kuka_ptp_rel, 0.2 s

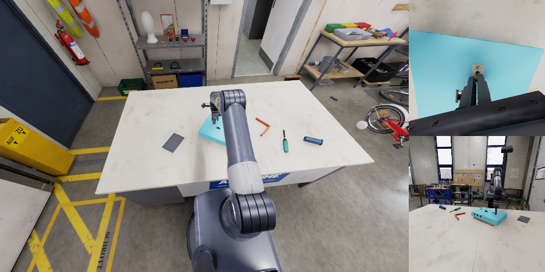R joints 0 76 43 0 61 98, 686 2 81, -1 0 -100, 99 -13 -1, 6. Torso joints 586. Base. Head -6 54. Camera 15 146 843, 58 -6 -81, -10 -99 0

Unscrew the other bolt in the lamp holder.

GRIP(0.0)
